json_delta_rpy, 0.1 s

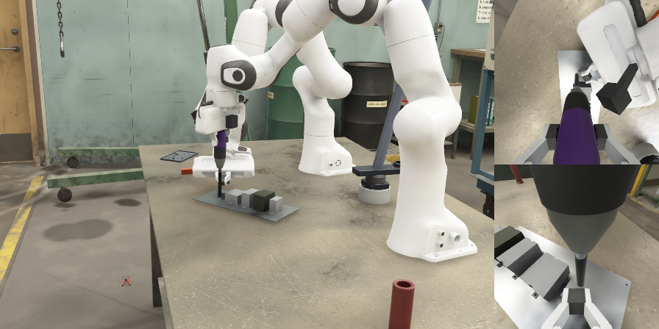R 478 -102 817, 25 87 -42, 96 -29 -3, 0. L 489 -73 960, 1 -1 -100, -75 -66 0, 37. Camera 793 1524 1346, -23 -93 -27, -97 23 1

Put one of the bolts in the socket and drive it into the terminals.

{"left": {"position": {"x": -0.5, "y": 0.7, "z": -1.9}, "grip": 0.00}}
